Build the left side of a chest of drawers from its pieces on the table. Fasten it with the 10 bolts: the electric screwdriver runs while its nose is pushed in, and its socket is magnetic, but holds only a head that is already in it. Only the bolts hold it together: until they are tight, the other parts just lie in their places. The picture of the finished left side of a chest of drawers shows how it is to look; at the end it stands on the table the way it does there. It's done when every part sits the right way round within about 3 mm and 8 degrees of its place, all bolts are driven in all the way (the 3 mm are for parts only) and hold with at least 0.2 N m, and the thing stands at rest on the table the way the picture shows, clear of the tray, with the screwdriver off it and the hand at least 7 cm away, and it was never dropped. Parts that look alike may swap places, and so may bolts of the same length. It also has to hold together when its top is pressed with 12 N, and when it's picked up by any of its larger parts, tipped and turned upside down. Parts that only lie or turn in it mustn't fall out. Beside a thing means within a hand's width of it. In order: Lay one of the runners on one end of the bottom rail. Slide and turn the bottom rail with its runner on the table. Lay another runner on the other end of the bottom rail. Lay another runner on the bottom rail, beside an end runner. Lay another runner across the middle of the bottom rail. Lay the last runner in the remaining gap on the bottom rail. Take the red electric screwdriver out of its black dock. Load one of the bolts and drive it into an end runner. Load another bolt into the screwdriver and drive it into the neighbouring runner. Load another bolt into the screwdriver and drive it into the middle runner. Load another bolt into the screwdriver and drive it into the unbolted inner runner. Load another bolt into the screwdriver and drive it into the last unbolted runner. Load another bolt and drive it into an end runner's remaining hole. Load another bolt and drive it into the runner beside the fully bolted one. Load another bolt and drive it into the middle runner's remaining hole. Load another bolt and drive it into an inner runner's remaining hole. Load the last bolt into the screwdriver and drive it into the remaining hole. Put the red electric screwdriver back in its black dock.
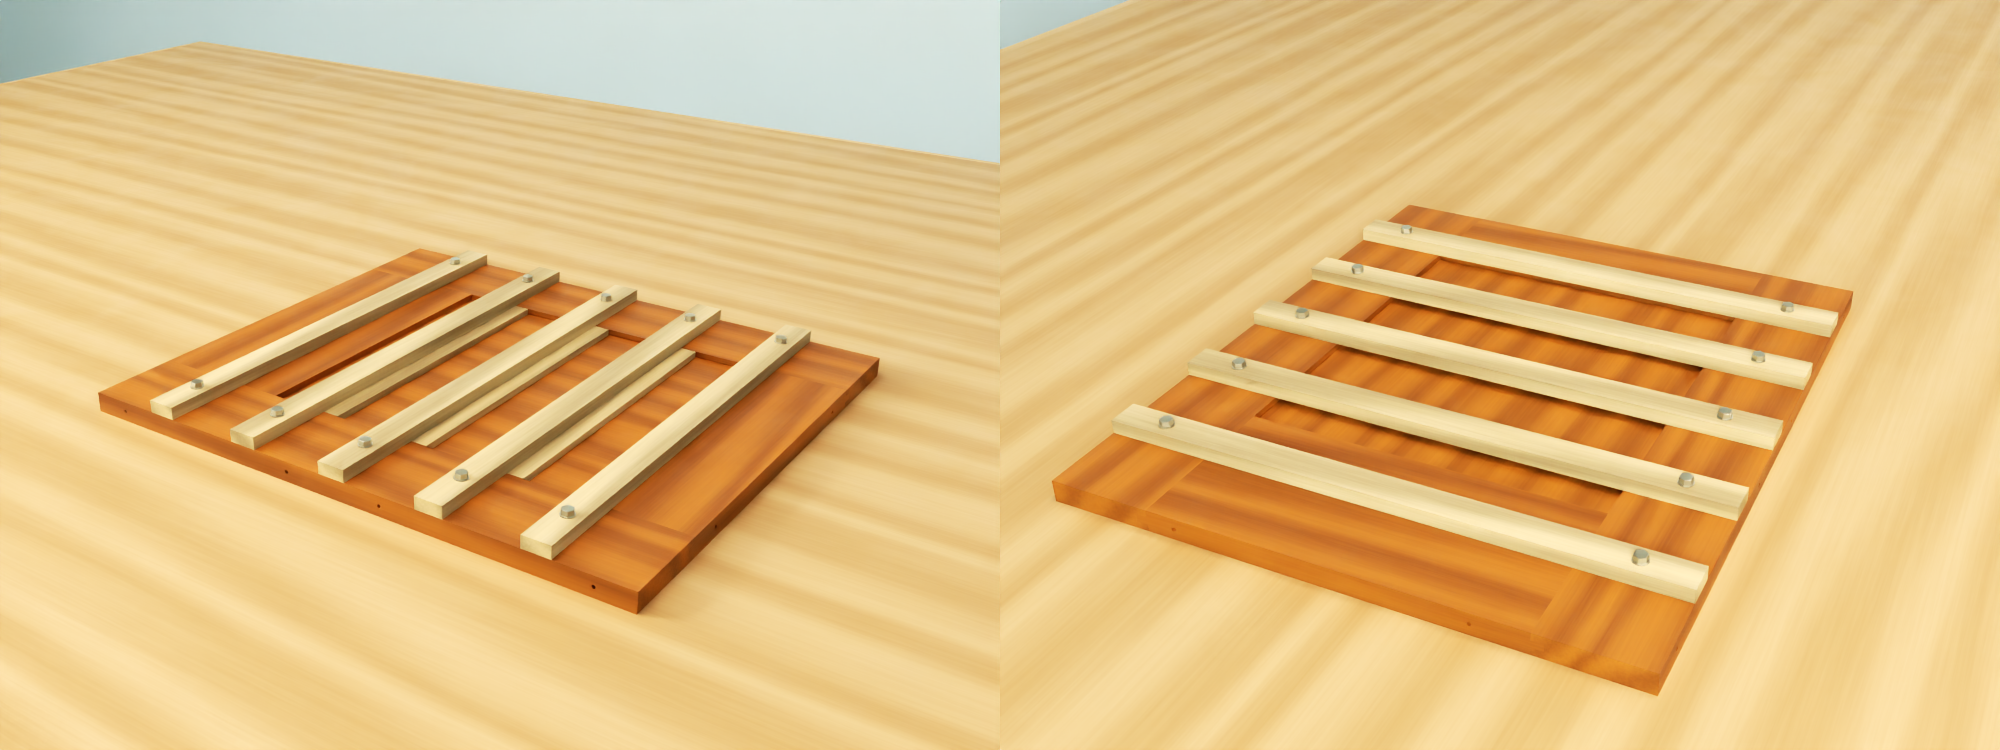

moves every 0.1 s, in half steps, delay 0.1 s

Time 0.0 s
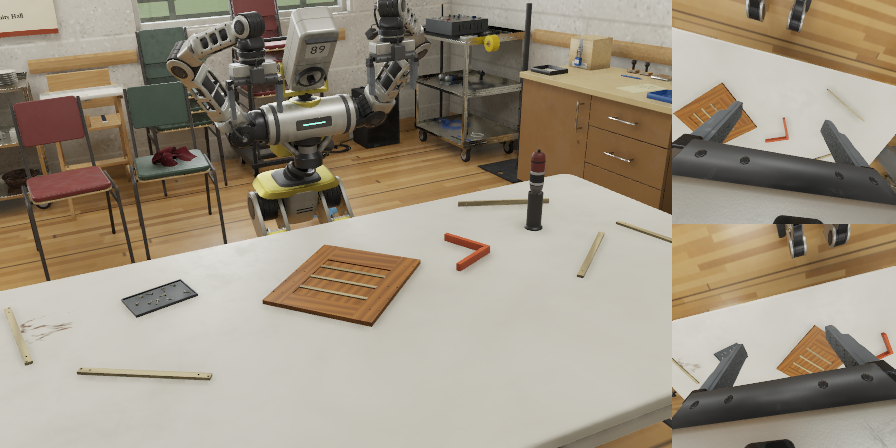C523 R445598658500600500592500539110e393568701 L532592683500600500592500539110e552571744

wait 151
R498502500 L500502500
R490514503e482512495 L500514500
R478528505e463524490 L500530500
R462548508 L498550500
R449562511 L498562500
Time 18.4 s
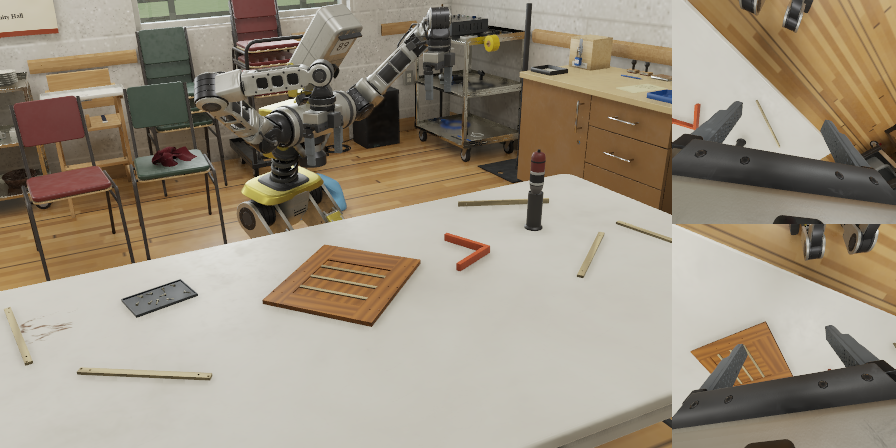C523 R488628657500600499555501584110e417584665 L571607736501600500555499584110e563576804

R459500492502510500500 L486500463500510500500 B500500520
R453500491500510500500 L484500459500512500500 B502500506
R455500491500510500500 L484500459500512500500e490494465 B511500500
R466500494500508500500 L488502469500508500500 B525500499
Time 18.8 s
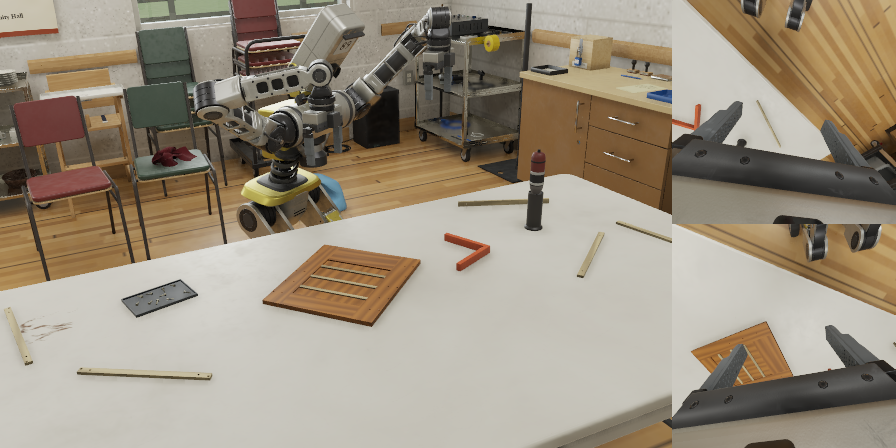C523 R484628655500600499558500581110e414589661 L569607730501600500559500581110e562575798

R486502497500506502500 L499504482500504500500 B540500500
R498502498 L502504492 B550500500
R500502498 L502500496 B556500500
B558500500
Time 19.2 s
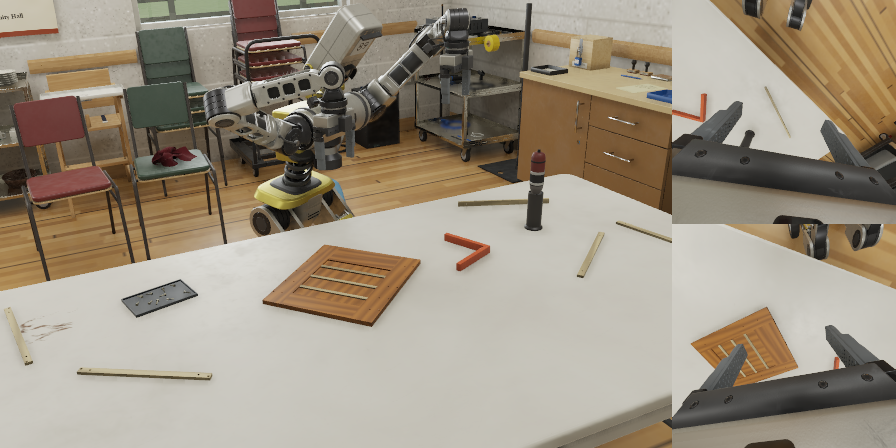C523 R498628643500600499560501580110e429591649 L585607715501600500560500580110e578575783

B557500501
B550500501
B539500500
B526500500
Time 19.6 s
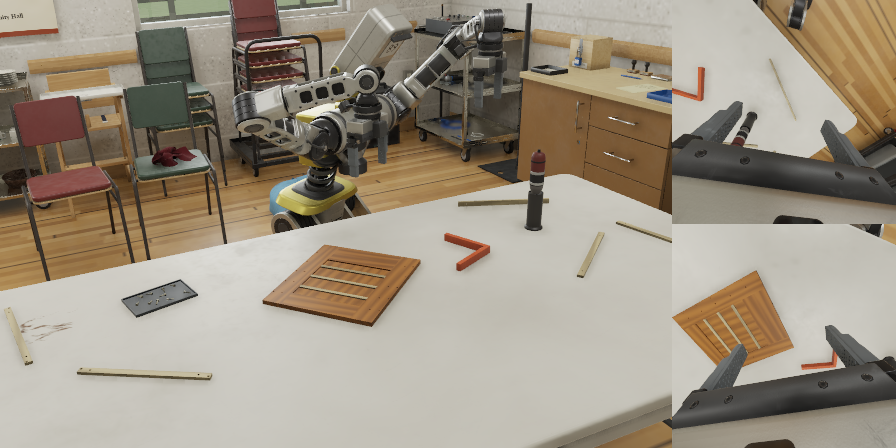C523 R516628629499600500560501580110e446591636 L603608702500600500560500580110e595575770

B512500500
R496498500 L496498500 B502500495
R486498501500502498500 L494498492500504500500 B500500486
R476500497500506498500 L491500481500506500500 B502500475
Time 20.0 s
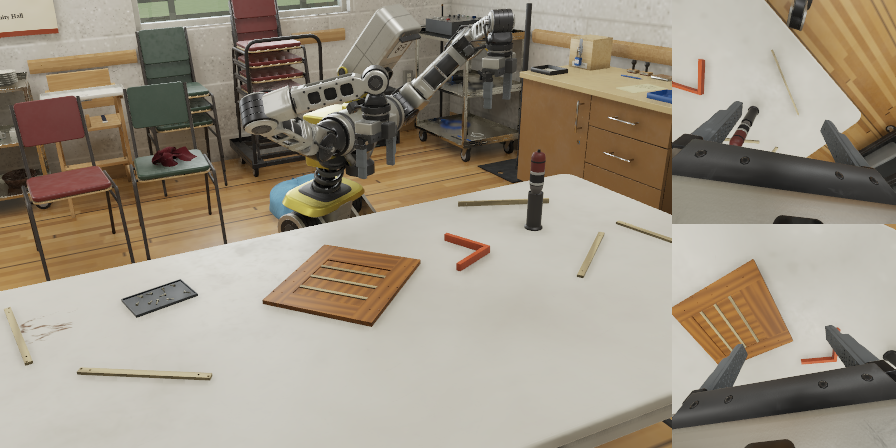C523 R515628627500600499562501578110e446592635 L604607698500600500562500578110e598575766

R470502496500508500500 L488502471500508500500 B504500464
R464500498500510500500 L482500469500510500500 B505500454
R462500500500510500500 L480500469500510500500 B506500445
R464500502500508500500 L482502471500508500500 B507500437
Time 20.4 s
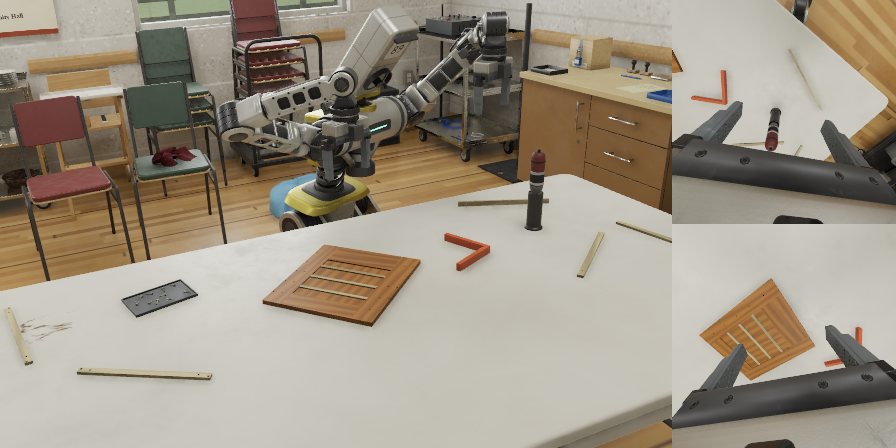C523 R490628625500600499579500562110e428598643 L593608674500600500579500562110e599575745

R468500504500506502500 L482500475500506500500 B507499431
R472500504502506502500 L483500481500506500500 B507499427
R478500505502506500500 L485500487500506498500 B507499424
R488500505500504500500 L490500493 B508500423
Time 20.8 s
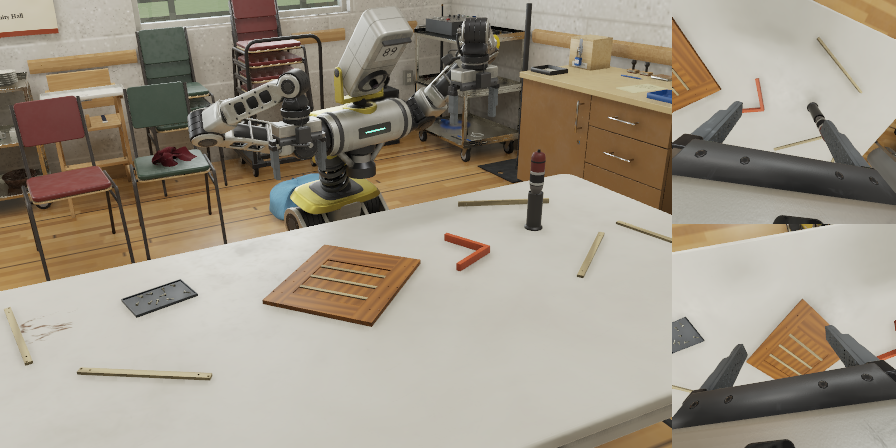C523 R464628630500600500591500541110e406604660 L576608652501600500591499541110e596576717

R494500504 L494500496498502500500 B508500423
L500500498 B507500426
R504500498 L504500502 B507499430
R508498494500498500500 L508500506500496500500 B506499436
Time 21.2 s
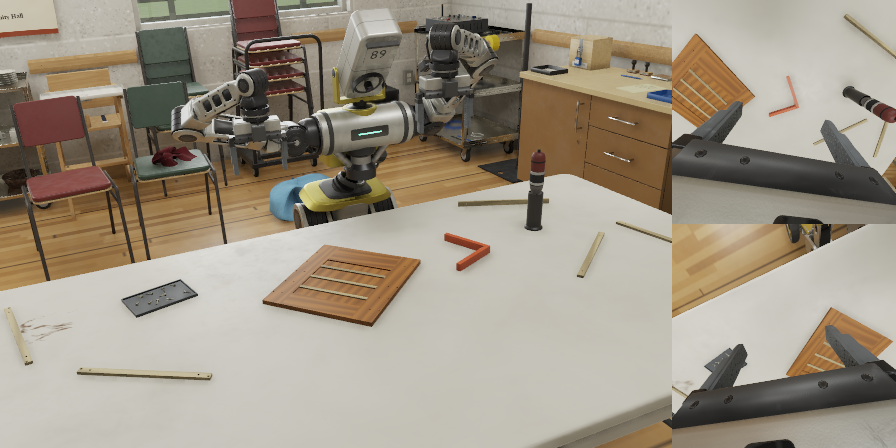C523 R441628640500600500598500519110e392605682 L555607636501600499598500519110e590576695

R513500489500496500500 L514500507500494500500e509494512 B505500444
R519500487500494502500 L521500511500494500500 B505500453
R525498482500492502500 L527498510500494500500 B504500462
R527500478500492500500 L531500508500492500500 B503500472
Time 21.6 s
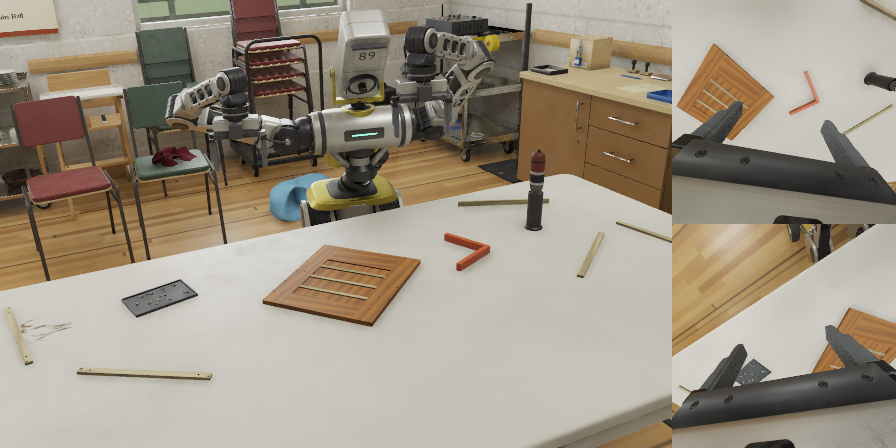C523 R432628645499600500600501509110e388599696 L544607629501600500600499508110e586575683

R527500478500492498500 L533500512500492500500 B501500484
R529500476500490500500 L535500514500490500500
R529500476500490500500 L533500512500490500500
R523500483 L525500509500494500500
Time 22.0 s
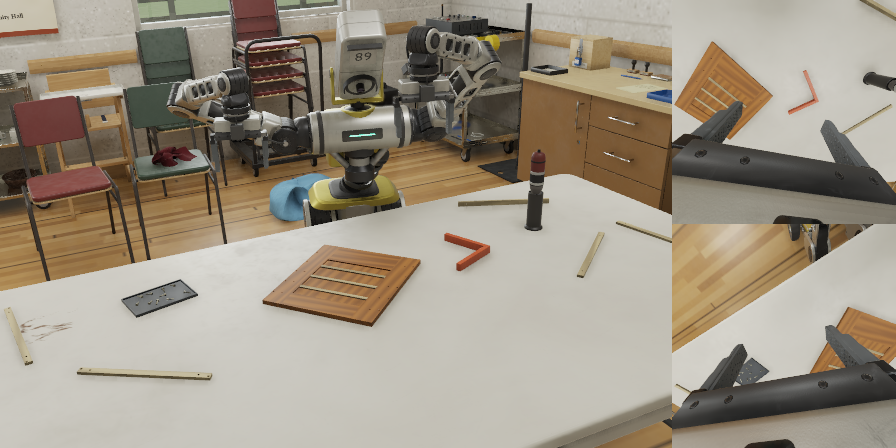C523 R435628642500600501599500513110e391592696 L549607630501600499599499513110e591575684

R512500491498498500500 L514500505
R504500496498498500500 L504500502500498500500
hold
L500500500
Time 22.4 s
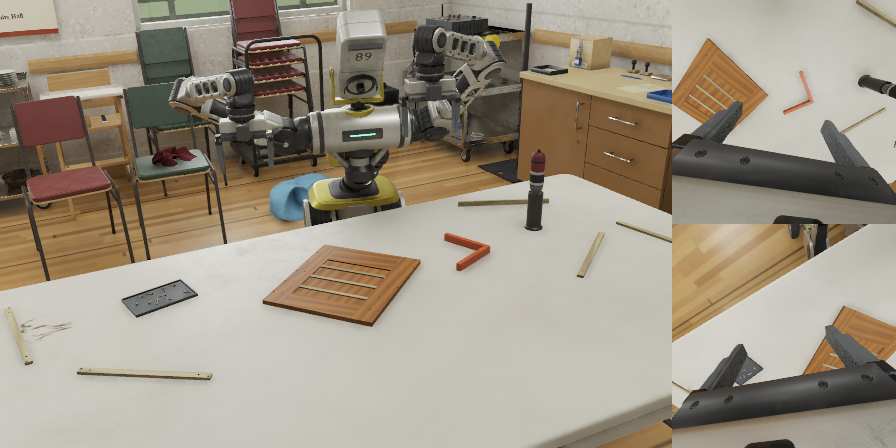C523 R437628641500600500599500514110e393591695 L550608631501600499599499514110e593575684

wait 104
R498500500500502500500
R496500502500504498500
R492502502500508498500
R490502503500512498500e495504512
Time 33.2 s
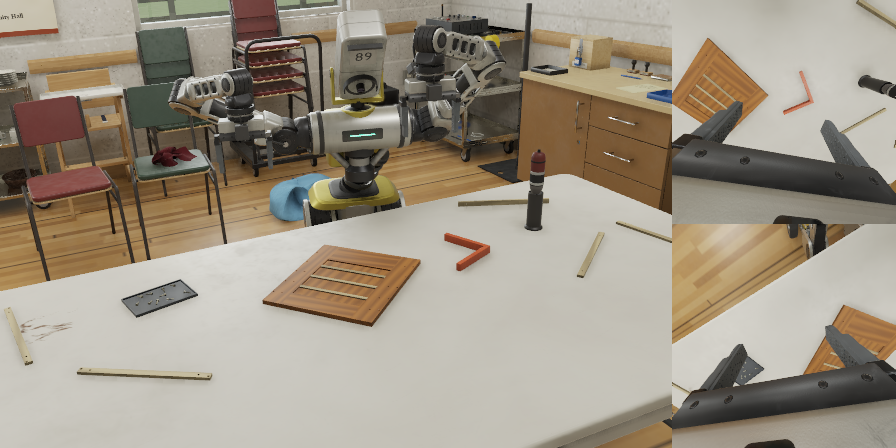C523 R436628641501600500599500511110e392592695 L550608631501600499599499514110e593575684

R486502505500514496500
R484502505498516496500e491508517
R482506505500518496500
R484506507500522494500e489512521
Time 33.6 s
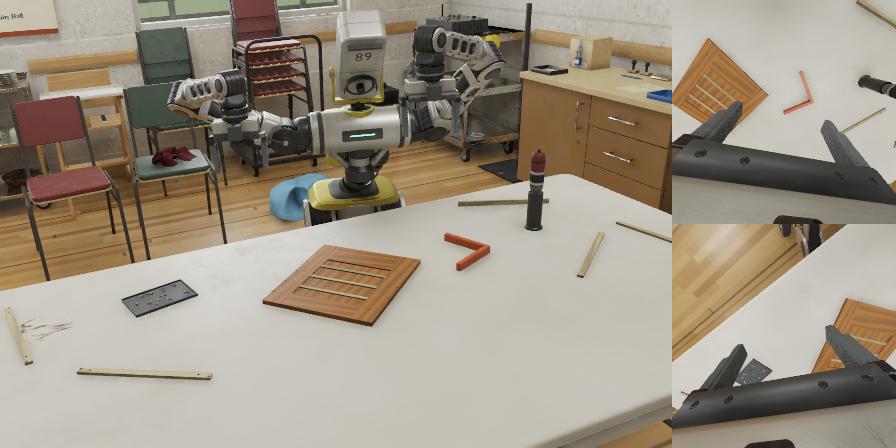C523 R432629642504600499600496497110e390594699 L550607631501600499599499514110e593575684

R483508509500524492500e487516523
R483508509500526492500e487518523
R482512507501526490500e487522521
R484514507501528488500e485526519
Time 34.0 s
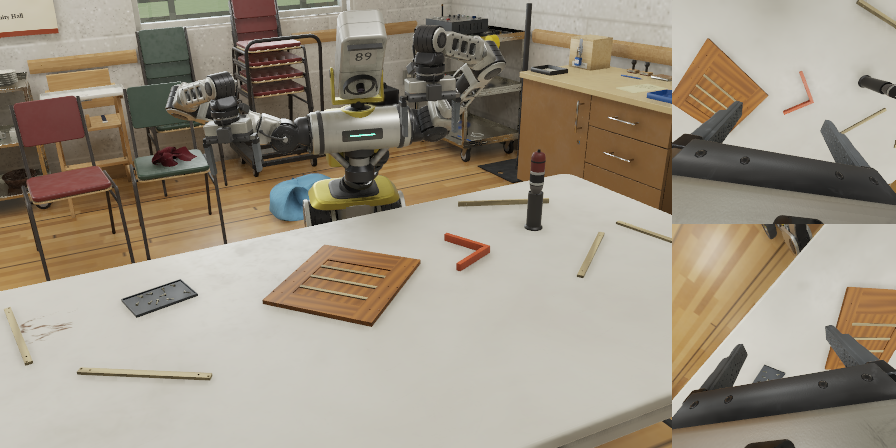C523 R429631644510599497597490480110e387598704 L550608631501600499599500514110e593575684

R487516509503530488500e485530519
R490518509503528488500e487532515
R496520506505528486500e487536513
R500520506505528486500
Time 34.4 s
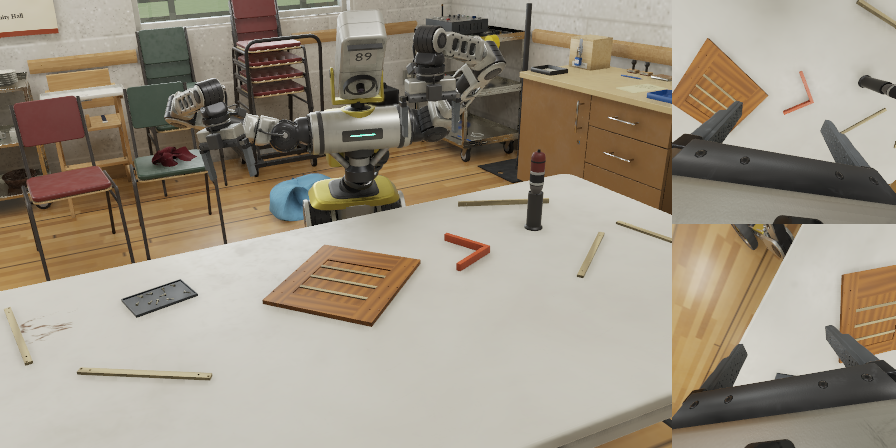C523 R427635645520598496589481458110e384605707 L550608631501600499599500514110e593575684

R504522506507528486500e488538507
R508522504507526484500e490536505
R516522501509526483500e492538496
R522524499511524485500e495540488
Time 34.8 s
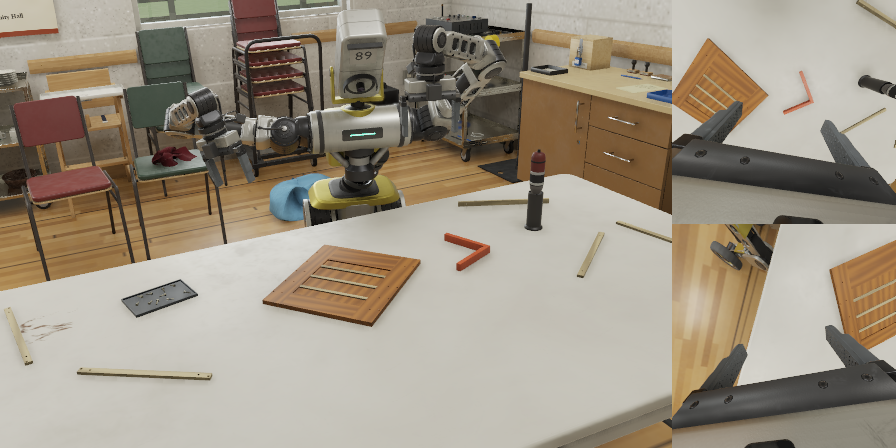C523 R430640646532595497573473438110e381614708 L550607631501600499599499514110e594575684

R526522496511522485500e497540484
R532518496511520487500e499540478
R538514496511518489500
R542516497513516489500
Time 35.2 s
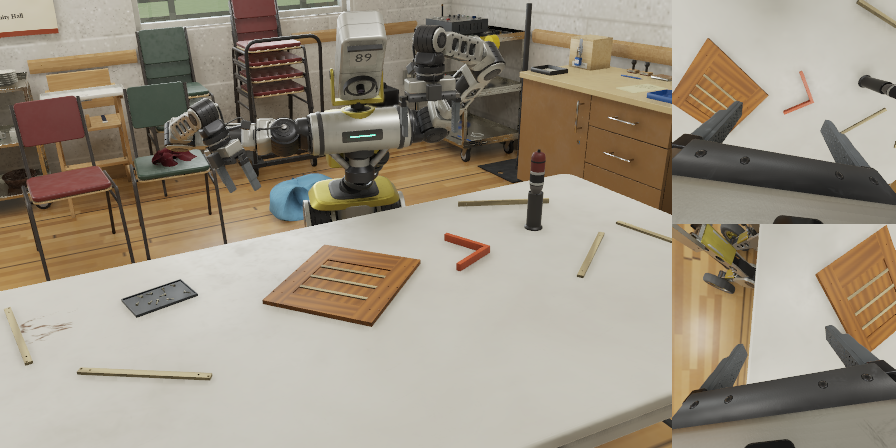C523 R437644645540592500561473425110e381622703 L550607631501600499599500514110e593576684

R544512495513514491500e504524466
R546508495514514495500e506520462
R546506497514512497500e508510461 Le502498500
R546506499512512499500
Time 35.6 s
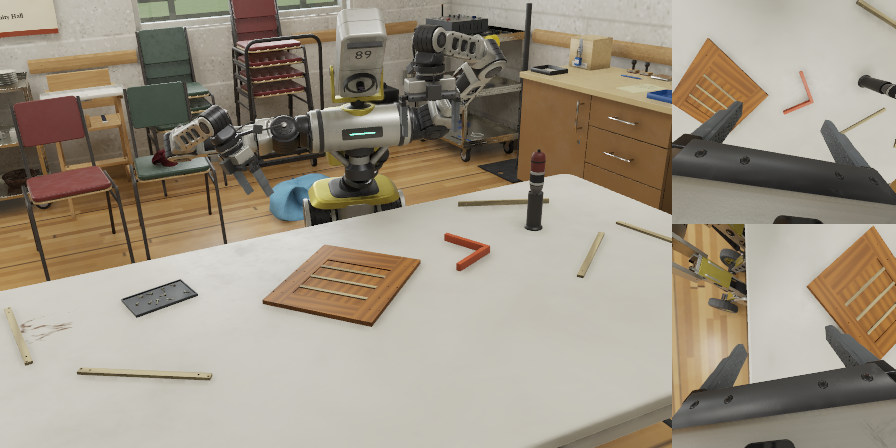C523 R445647645544590504553478418110e382626696 L551608631501600499599499514110e594574684

R552496501514514503500e513496453
R556494501514514507500e517482449 Le500500500
R546500501511512509500e516480461
R536498504511514511500e516478465
